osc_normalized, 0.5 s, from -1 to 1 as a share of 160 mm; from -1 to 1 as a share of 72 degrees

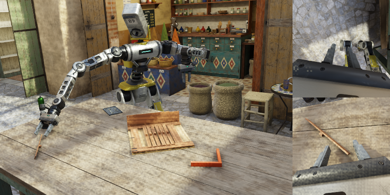R 346 -841 32, 47 -67 -58, -82 -57 0, 64. L 333 198 152, 1 0 -100, -19 -98 0, 32. Base. Camera 1932 -1020 677, -84 46 -30, 50 87 -6

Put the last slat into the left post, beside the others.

[-0.005, -0.001, -0.088, 0.000, 0.000, 0.000, -0.16, 0.000, 0.000, 0.000, 0.000, 0.000, 0.000, 0.42, 0.000, 0.000, 0.000]
